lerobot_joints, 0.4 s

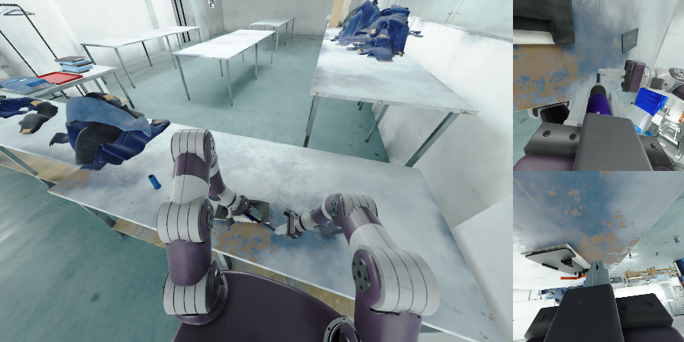R joints -12 40 54 67 73 44 26, 406 40 98, -11 66 -74, -98 -17 -1, 2. L joints 19 35 17 119 73 44 -86, 387 148 205, 13 -66 -74, 0 -75 66, 37. Torso joints 771. Base. Camera 20 26 889, 67 22 -71, 31 -95 0
{"right_j1.pos": -12.5, "right_j2.pos": 39.7, "right_j3.pos": 54.3, "right_j4.pos": 67.4, "right_j5.pos": 73.4, "right_j6.pos": 44.1, "right_j7.pos": 25.9, "right_grip.pos": 2, "left_j1.pos": 19.4, "left_j2.pos": 35.1, "left_j3.pos": 17.2, "left_j4.pos": 118.9, "left_j5.pos": 72.6, "left_j6.pos": 43.8, "left_j7.pos": -85.5, "left_grip.pos": 39, "t1.pos": 771.2, "forward.pos": 0.0, "left.pos": 0.0, "turn_left.pos": 0.0}

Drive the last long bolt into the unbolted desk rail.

{"right_j1.pos": -12.6, "right_j2.pos": 39.5, "right_j3.pos": 54.1, "right_j4.pos": 67.5, "right_j5.pos": 73.4, "right_j6.pos": 44.6, "right_j7.pos": 26.0, "right_grip.pos": 0, "left_j1.pos": 19.3, "left_j2.pos": 35.1, "left_j3.pos": 17.5, "left_j4.pos": 118.9, "left_j5.pos": 73.2, "left_j6.pos": 43.8, "left_j7.pos": -86.0, "left_grip.pos": 0, "t1.pos": 771.3, "forward.pos": 0.0, "left.pos": -0.1, "turn_left.pos": 0.0}
